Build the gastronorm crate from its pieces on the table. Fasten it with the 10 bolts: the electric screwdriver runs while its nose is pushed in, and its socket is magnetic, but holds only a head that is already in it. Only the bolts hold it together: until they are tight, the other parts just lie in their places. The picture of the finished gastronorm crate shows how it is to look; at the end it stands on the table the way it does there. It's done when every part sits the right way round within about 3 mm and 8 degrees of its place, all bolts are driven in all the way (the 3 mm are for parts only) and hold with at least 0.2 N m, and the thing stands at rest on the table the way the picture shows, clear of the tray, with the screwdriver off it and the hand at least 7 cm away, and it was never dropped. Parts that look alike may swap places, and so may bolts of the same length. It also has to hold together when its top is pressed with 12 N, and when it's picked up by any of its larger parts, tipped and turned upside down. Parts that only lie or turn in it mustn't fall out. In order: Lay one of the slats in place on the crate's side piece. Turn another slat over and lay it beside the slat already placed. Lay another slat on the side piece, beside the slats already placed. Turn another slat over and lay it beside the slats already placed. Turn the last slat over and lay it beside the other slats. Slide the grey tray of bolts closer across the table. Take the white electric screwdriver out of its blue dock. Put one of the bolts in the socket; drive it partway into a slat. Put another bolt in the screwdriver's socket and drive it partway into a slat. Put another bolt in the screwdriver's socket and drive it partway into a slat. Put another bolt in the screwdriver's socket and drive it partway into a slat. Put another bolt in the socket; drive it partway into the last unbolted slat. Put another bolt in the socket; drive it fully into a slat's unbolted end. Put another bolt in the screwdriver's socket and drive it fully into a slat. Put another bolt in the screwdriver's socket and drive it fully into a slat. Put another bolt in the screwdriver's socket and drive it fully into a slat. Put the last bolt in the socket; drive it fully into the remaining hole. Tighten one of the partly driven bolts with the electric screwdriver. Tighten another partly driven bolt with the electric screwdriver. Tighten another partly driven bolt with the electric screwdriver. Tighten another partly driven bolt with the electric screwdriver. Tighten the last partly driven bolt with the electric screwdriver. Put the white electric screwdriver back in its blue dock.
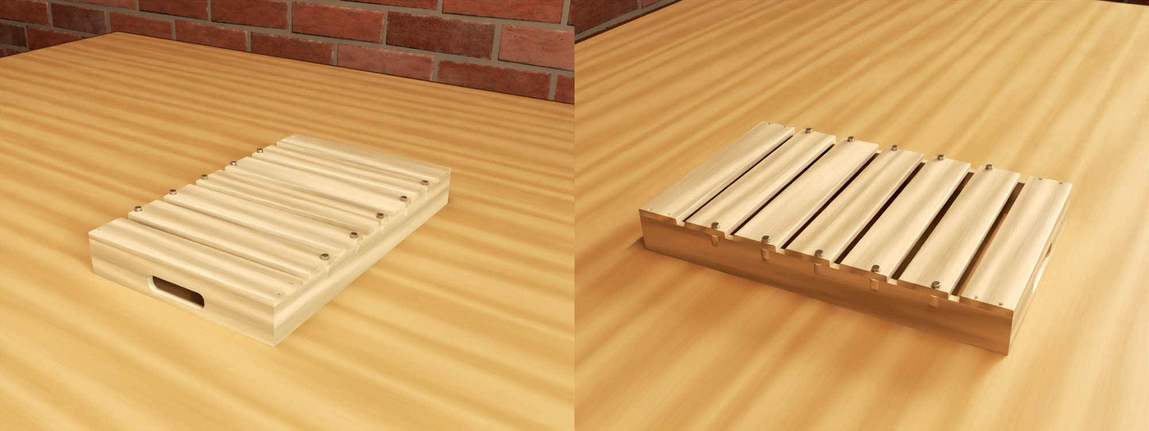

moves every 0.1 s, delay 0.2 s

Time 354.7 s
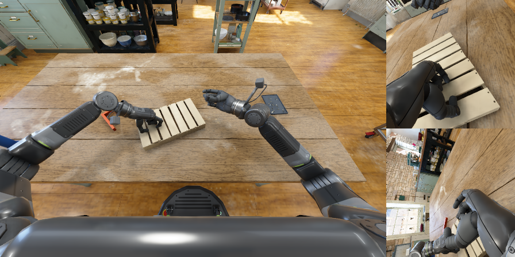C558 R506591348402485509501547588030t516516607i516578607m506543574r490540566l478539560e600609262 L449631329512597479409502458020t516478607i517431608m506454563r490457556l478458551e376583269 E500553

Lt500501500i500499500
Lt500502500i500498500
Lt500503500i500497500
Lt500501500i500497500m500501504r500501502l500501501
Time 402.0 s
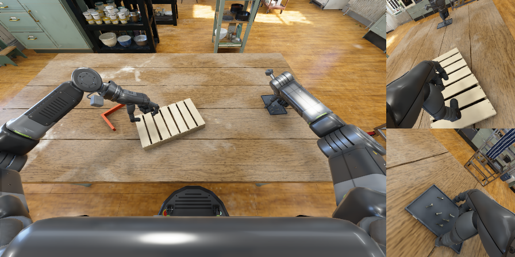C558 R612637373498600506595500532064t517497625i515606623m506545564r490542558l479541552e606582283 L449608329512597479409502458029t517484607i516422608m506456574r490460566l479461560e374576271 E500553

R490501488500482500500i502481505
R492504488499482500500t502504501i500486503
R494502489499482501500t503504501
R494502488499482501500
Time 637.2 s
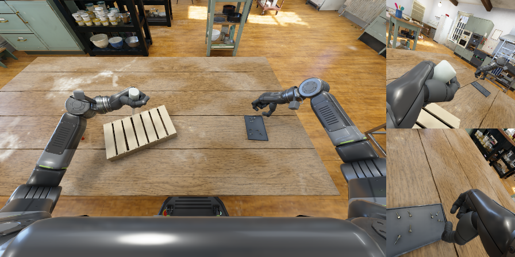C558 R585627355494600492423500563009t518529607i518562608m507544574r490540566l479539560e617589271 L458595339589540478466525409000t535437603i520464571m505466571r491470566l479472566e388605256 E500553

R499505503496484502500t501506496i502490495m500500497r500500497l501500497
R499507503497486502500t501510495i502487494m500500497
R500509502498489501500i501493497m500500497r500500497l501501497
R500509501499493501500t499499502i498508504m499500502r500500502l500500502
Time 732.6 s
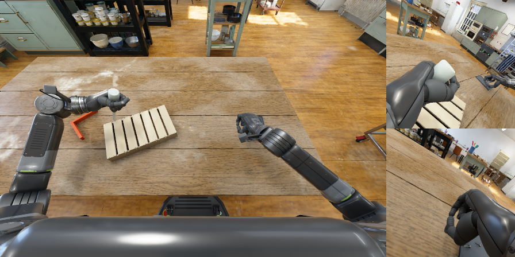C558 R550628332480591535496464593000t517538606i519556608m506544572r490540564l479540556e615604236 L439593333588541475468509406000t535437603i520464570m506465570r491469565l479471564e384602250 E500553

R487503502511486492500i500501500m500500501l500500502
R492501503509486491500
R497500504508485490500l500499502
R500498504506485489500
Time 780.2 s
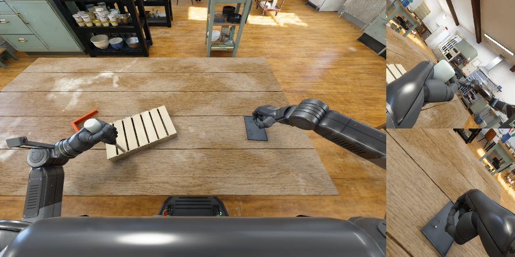C557 R574622334499600500475500597000t518542606i519551607m507545563r490543556l478542551e634567253 L442585299596491474475516404000t535437603i520464569m506465569r491469565l478471563e402616216 E500553

L501500502
L500500502
L498499501l500488484
L498499500
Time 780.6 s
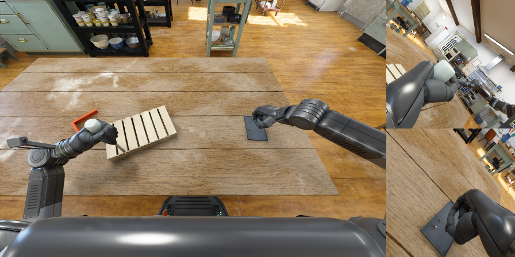C558 R574621331499600500473500596000t518542606i519551607m507545563r490543556l478542551e636566250 L443584294596492475476515404000t535437603i520464569m506465569r491469565l478471563e404615210 E500553

L499500499i502491487
L500500499
L501500500
L500500502
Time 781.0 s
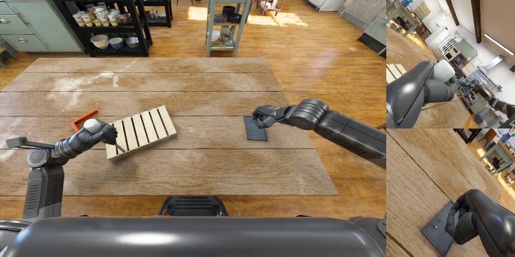C557 R574622334499600500475500597000t518542606i519551607m507545563r490543556l478542551e634567253 L442585299596492474475516404000t535437603i520463569m506465569r491469565l479470564e402616216 E500553

Li501491487
hold
L499500500
hold
Ll499489484
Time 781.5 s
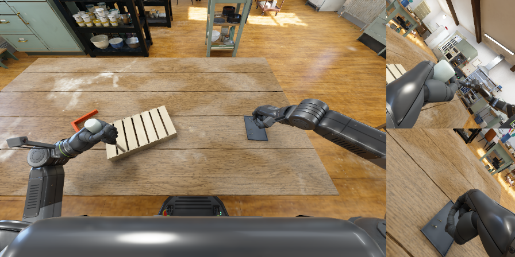C558 R574621331499600500473500596000t518542606i519551607m507545563r490543556l478542551e636566250 L443584294596492475476515404000t535437603i520463569m506465569r491469565l479470564e404615210 E500553

hold
Li500491487
hold
hold
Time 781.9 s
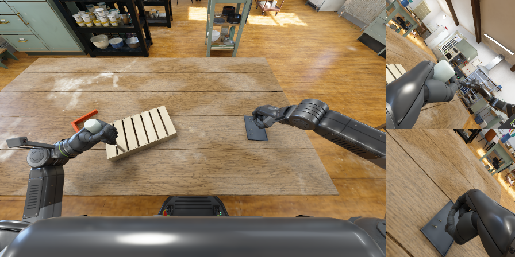C558 R574621331499600500473500596000t518542606i519551607m507545563r490543556l478542551e636566250 L443584294596492475476516404000t535437603i520463569m505465569r491469565l478471563e404615210 E500553

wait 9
Ll499489484
Lm499489489
hold
Li501491486
hold
hold
hold
hold
hold
hold
hold
hold
Lm500488490
hold
Ll499489483
hold
hold
hold
hold
Lr499488489
hold
hold
hold
L500501500
L501502500
L501503500
L501504500
hold
L500503501
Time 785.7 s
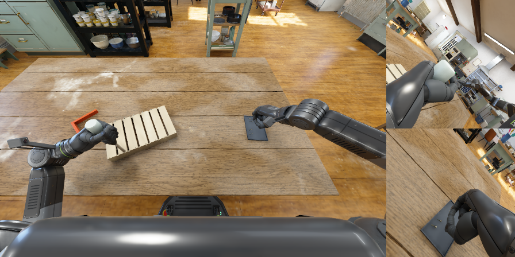C558 R574621331499600500473500596000t518542606i519551607m507545563r490543556l478542551e636566250 L443585294597493475476516404000t535437603i520463569m505465569r491469565l478471563e404615210 E500553

L500503501
hold
Li501491487l500488483
hold
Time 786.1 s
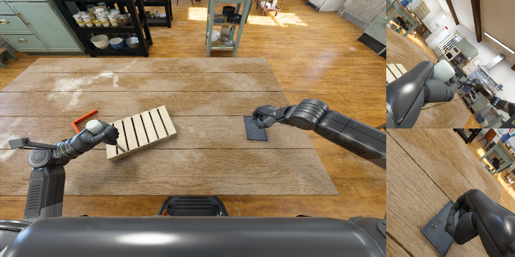C558 R574621331499600500473500596000t518542606i519551607m507545563r490543556l478542551e636566250 L444585294597493475476516404000t535437603i520463569m505465569r491469565l478471563e404616210 E500553

hold
hold
hold
hold
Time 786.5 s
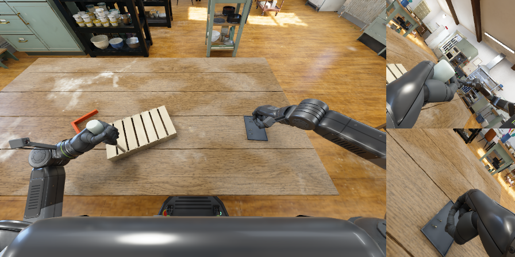C558 R574621331499600500473500596000t518542606i519551607m507545563r490543556l478542551e636566250 L444585294597493475476516404000t535437603i520463569m506465569r491469565l479470563e404615210 E500553

Lr498488489
Ll499489484
hold
hold
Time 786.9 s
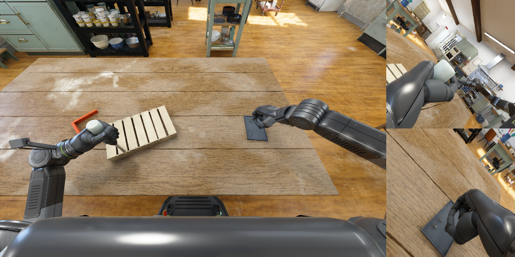C558 R574621331499600500473500596000t518542606i519551607m507545563r490543556l478542551e636566250 L444585294597493475476516404000t535437603i520463569m506465569r491469565l479470563e404616210 E500553

hold
hold
hold
hold
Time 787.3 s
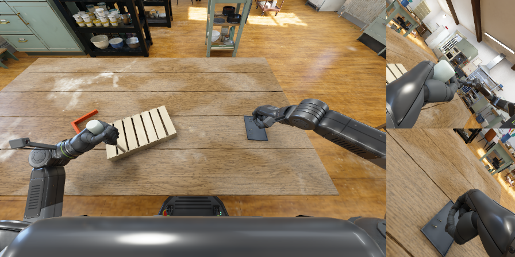C558 R574621331499600500473500596000t518542606i519551607m507545563r490543556l478542551e636566250 L444585294597493475476516404000t535437603i520463569m506465569r491469565l479471563e404616210 E500553

hold
hold
hold
Li501491486
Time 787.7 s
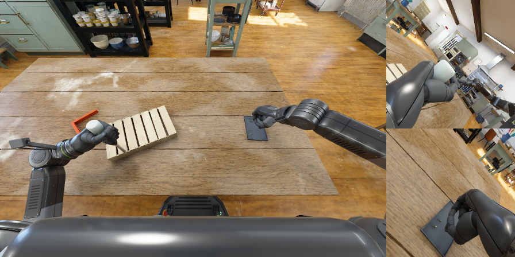C558 R574621331499600500473500596000t518542606i519551607m507545563r490543556l478542551e636566250 L444585294597493475476516404000t535437603i520463569m506465569r491469565l479471563e404616210 E500553

hold
hold
hold
hold
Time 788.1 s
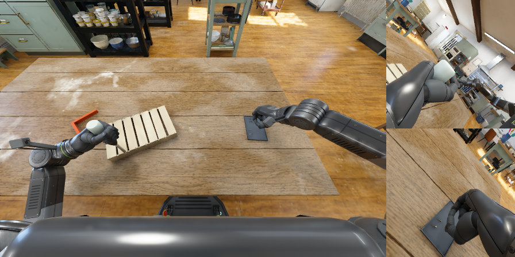C558 R574621331499600500473500596000t518542606i519551607m507545563r490543556l478542551e636566250 L444585294597493475476516404000t535437603i520463569m506465569r491469565l479471563e404616210 E500553

hold
hold
Ll499489484
hold
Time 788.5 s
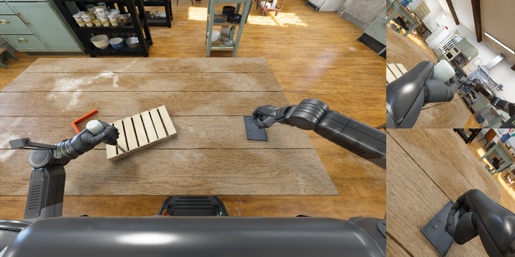C558 R574621331499600500473500596000t518542606i519551607m507545563r490543556l478542551e636566250 L444585294597493475476516404000t535437603i520463569m506465569r491469565l478471563e404616210 E500553

hold
hold
hold
Li500491486m500489489
hold
hold
L499502501
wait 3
L499502501
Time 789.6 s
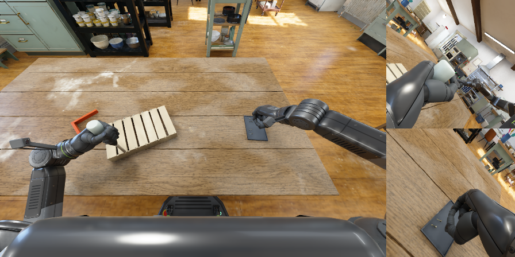C558 R574621331499600500473500596000t518542606i519551607m507545563r490543556l478542551e636566250 L443586294597493475476516404000t535437603i520463569m506465569r491469565l478471563e404616210 E500553

hold
Lm499489490
L500502500i501491486
hold
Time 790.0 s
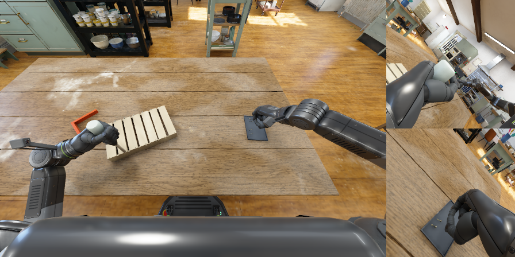C558 R574621331499600500473500596000t518542606i519551607m507545563r490543556l478542551e636566250 L443586294597493475476516404000t535437603i520463569m506465569r491469565l478471563e404616210 E500553

hold
L499502501
hold
L499503501
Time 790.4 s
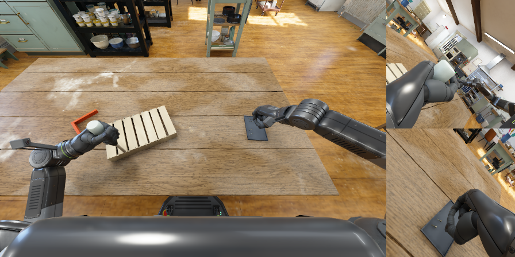C558 R574621331499600500473500596000t518542606i519551607m507545563r490543556l478542551e636566250 L444586294597493475476516404000t535437603i520463569m505465569r491469565l478471563e405616210 E500553

hold
hold
hold
hold
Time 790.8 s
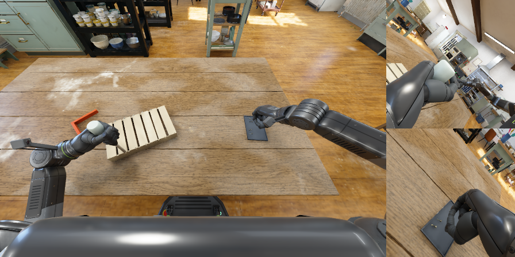C558 R574621331499600500473500596000t518542606i519551607m507545563r490543556l478542551e636566250 L443586294597493475476516404000t535437603i520463569m505465569r491469565l478471563e405616210 E500553

hold
hold
hold
L500502501m500489490
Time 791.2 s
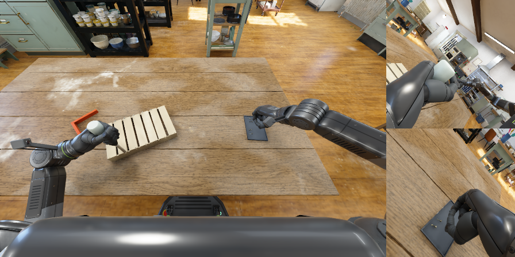C558 R574621331499600500473500596000t518542606i519551607m507545563r490543556l478542551e636566250 L443586294597493475476516404000t535437603i520463569m505465569r491469565l478470564e405616210 E500553

hold
hold
hold
hold
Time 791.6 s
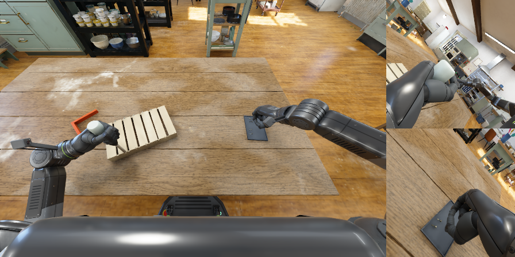C558 R574621331499600500473500596000t518542606i519551607m507545563r490543556l478542551e636566250 L444586294597493475476516404000t535437603i520463569m505465569r491469565l478470564e405616210 E500553

hold
hold
hold
Lr499488488
Ll500489483
hold
hold
hold
hold
hold
Lr498488489
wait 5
Ll499489484
hold
L498501502498500499500
L497500504497500498500
L496499505497500498500m500489489
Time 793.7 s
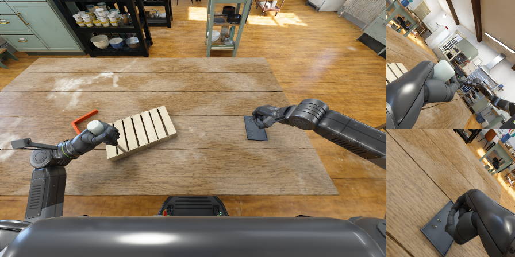C558 R574621331499600500473500596000t518542606i519551607m507545563r490543556l478542551e636566250 L444586294597493475476516404000t535437603i520463569m506465569r491469565l479471563e404616210 E500553

L496498506496500498500
L495498508495500498500
L494498512492500497500
L492499518488499496500
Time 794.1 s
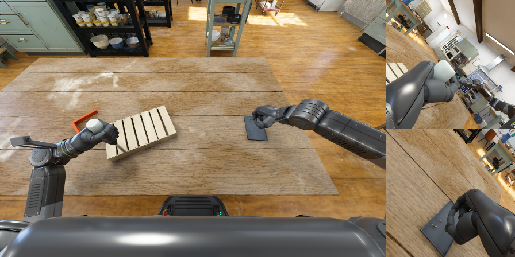C558 R574621331499600500473500596000t518542606i519551607m507545563r490543556l478542551e636566250 L443585296596490475476512404000t535437603i520464569m506465569r491469565l478471563e403615211 E500553

L490500523485499495500
L489502526483500494500
L489504527482500494500i501491487e485492515
L489504526482500494500
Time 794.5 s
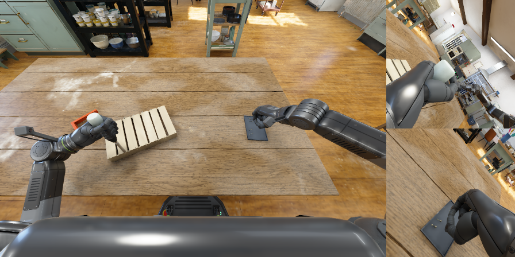C558 R574621331499600500473500596000t518542606i519551607m507545563r490543556l478542551e636566250 L439584303595480478477498403000t535437603i520464569m506465569r491469565l478471563e399613216 E500553

L490503524484499495500
L492500518488499496500m499489490l499489483
L495496512492500498500
L497492508
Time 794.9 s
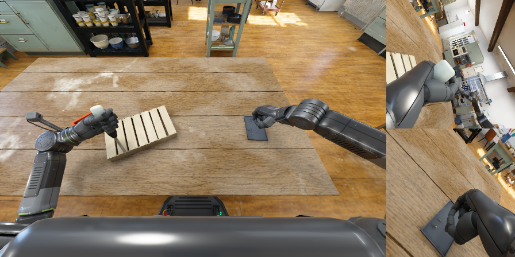C557 R574622334499600500475500597000t518542606i519551607m507545563r490543556l478542551e634567253 L435586319593467483475478406000t535437603i520463569m506465569r491469565l478471563e392612228 E500553

L499491505
L499494502
L500496501
hold
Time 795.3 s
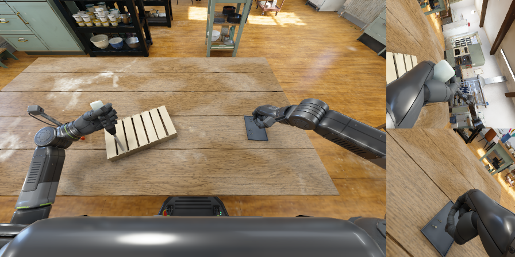C557 R574622334499600500475500597000t518542606i519551607m507545563r490543556l478542551e634567253 L434583322592465484474474407000t535437603i520463569m505465569r491469565l478471563e391610230 E500553

hold
hold
hold
Lm500488490
hold
hold
hold
hold
Ll500488483
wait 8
Ll499489484
hold
hold
hold
Lr499487489
hold
hold
hold
hold
hold
R500500500500499500500t501511493i502491494m500500501l500500501
R500500501500497500500t502516490i503487491
R501501502501493500500t501513492i502489493m499500500r499501499l500500499
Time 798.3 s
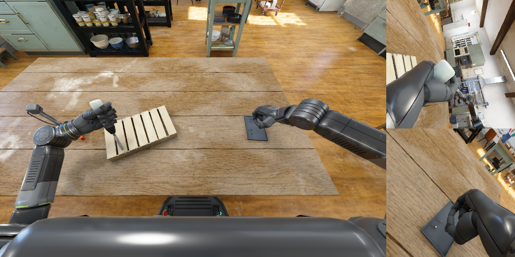C557 R574622334499600500474500597000t518542606i519551607m507545563r490543556l478542551e634567253 L434583322592465484474474407000t535437603i520463569m506465569r491469565l479471563e391610230 E500553

R501502503501488501500t502515490i503487491m500500499l500500499 L500499500
R501504503501484501500t502513491i503488492m500500501r500500501l500499500
R501504503501482501500t500507495i501493496m500499505l501498504 Lr498488489
R501504504501481501500t500497499i500503500r501496506l501498507
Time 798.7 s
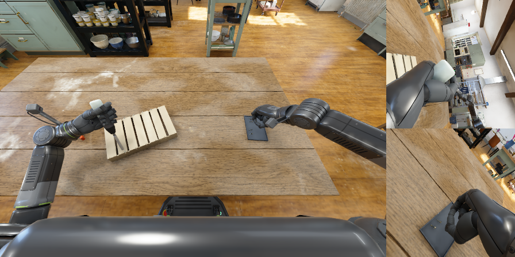C557 R574623335499600501463499593000t518543607i519552608m506545563r490543555l478542551e634567253 L434583322592465484474474407000t535437603i520463569m506465569r491469565l479471563e391610230 E500553

R502504505502481501500t500497500m500499506r500498509l501499505
R502504506502480501500t499494500i499506501
R502504507501480501500t499498501i499502501l500500502
R501504509501481502500t500495500i499504500m500500502r500500502
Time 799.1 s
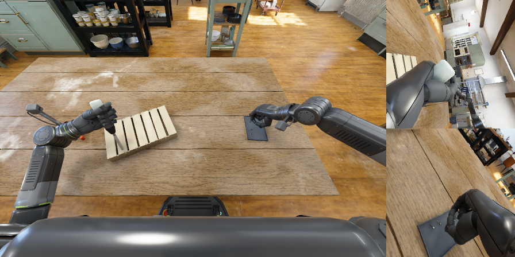C557 R574625337497600503439496580000t518541606i519554607m506544569r490540563l478540557e634567254 L433583322592465484474474407000t535437603i520463569m506465569r491469565l479471563e391610230 E500553

R502504511501481502500t500499500i500501500m500500502
R502504513500481501500t500495500i499504500m500500502l500500501
R503503517499480501500t500499500i500501500m500500502
R503503519497480501500t500496500i500503500m500500502
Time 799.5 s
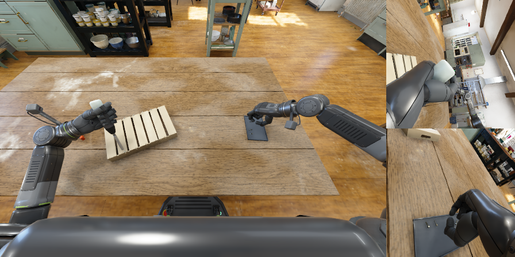C558 R575627341494600502420494560000t517537606i518558608m507543572r490540566l478540558e631572259 L434583322592465484474474407000t535437603i520463569m506465569r491469565l479471563e391610230 E500553

R503502519496481501500t500498500 Lm499489489
R503502517496481501500
R502501514496481500500l501499501
R501502512496481500500
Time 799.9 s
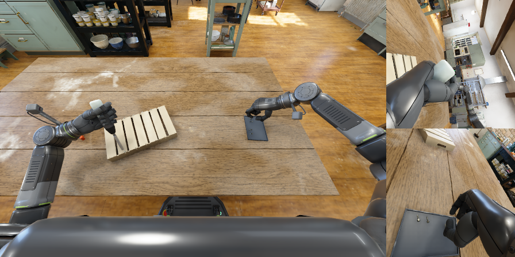C558 R576628348492600496407494536004t517533606i518560608m507543574r490540566l478540559e623577272 L434583322592465484474474407000t535437603i520463569m505465569r491469565l479471563e391610230 E500553

R501501511496481499500
R501502510497481499500
R500502510497481500500 Lm500489490
R500503509497481500500
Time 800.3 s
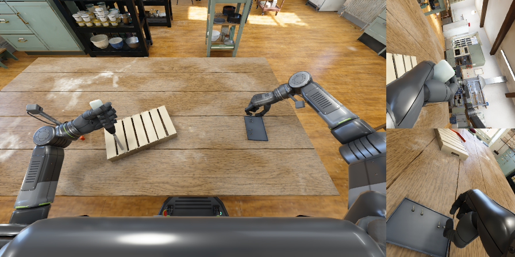C558 R577629353494599489401495510004t517533606i518561608m507543574r490540566l479539560e613578285 L434583322592465484474474407000t535437603i520463569m505465569r491469565l478471563e391610230 E500553

R500504508497482500500
R500505506497484499500
R500507505498488499500
R500508503499492499500
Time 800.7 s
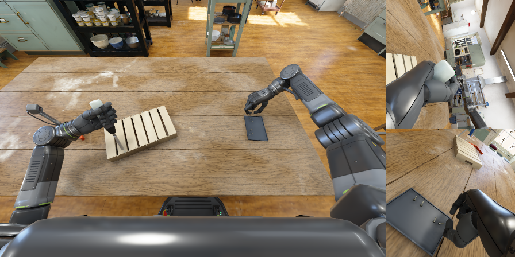C558 R577631356497599484401494484004t517533606i518561608m507543574r490540566l479539560e600576298 L434583322592465484474474407000t535437603i520463569m505465569r491469565l479471563e391610230 E500553

R501507500
R501504499500499500500 Li500491486
hold
hold
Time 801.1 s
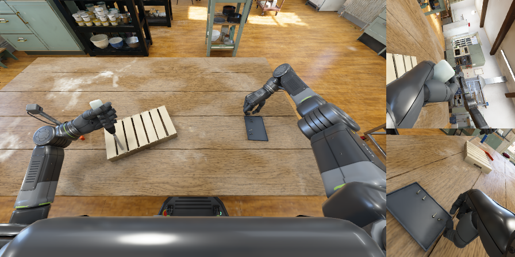C558 R576633354499598482403494475004t517533606i518561608m507543574r490540566l479539560e594574298 L433582319592465484474474407000t535437603i520463569m505465569r491469565l479471563e390609227 E500553

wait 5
Li501491486
R501501498
R502503497
R503506495
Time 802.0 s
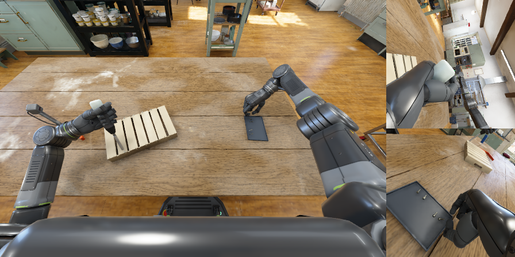C558 R576633354499598482403494475004t517533606i518561608m507543574r490540566l479539560e593574298 L433582319592465483474474407000t535437603i520463569m505465569r491469565l478471563e390609228 E500553

R503508494
R503509494
R502509496
R501508497
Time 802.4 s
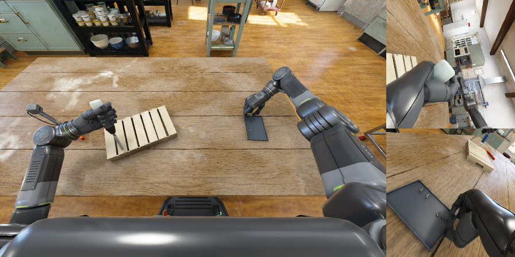C558 R577636352499598482403494475004t517533606i518561608m507543574r490540566l479539560e595576297 L433582319592465483474474407000t535437603i520463569m505465569r491469565l478471563e390609228 E500553

R500507498
R500504498
R501502499
hold
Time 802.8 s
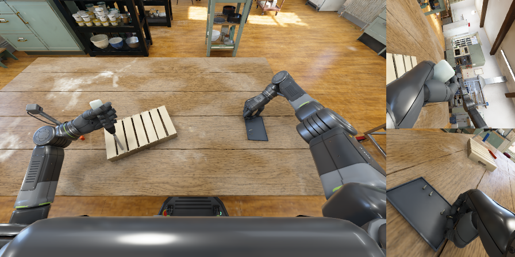C558 R577639352499598482403494475004t517533606i518561608m507543574r490540566l479539560e594577296 L433582319592465483474474407000t535437603i520463569m505465569r491469565l478471563e390609228 E500553

hold
Lm500488490
hold
Rt500499501
hold
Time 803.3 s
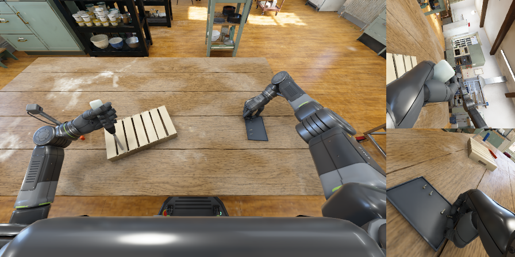C558 R578640352499598482403495475004t518533606i518561608m507543574r490540566l479539560e594577297 L433582319592465483474474407000t535437603i520463569m506465569r491469565l478471563e390609228 E500553

R500502498t500498501
R500503498t499500500i500499499
R501503498t500503499i500497499m500500499r500500499l500500499 Lr499488488
Rt500505498i500495498m500500497r500500497l501500497
Rt501506498i501495498
Rt500506498i501496498m500500497r500500497
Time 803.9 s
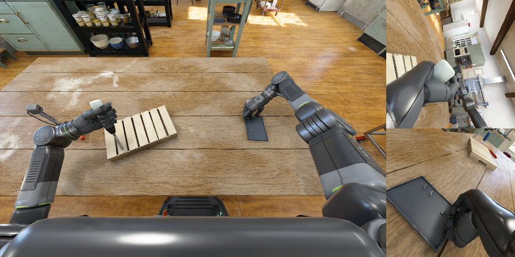C558 R578640352499598483403495475002t518534605i518558607m507543573r490540565l479539559e594577297 L433582319592465483474474407000t535437603i520463569m506465569r491469565l479471563e390609228 E500553

Ri500497499m500500497r500500497l501500497
Rm500500497r500500497
R501499500500500500500t499503500i500498500m500500497r500500497
Ri500498500m500500497r500500497l500500498 Lr499487489
